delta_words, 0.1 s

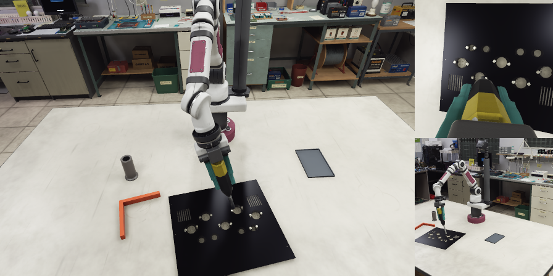R 29 519 462, 26 96 -12, -95 23 -21, 33. Camera 675, -2 62 78, 100 3 0

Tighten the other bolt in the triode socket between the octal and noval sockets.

R right 36 up 6 away 5 tipnear 2 tipleft 8 close 33
